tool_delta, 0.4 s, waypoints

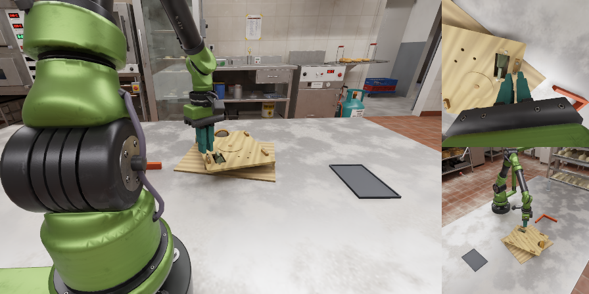R -46 243 518, 0 100 0, -80 0 -60, 12. Camera 314, -1 43 90, 100 1 0

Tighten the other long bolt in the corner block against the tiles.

R501503500500500429500
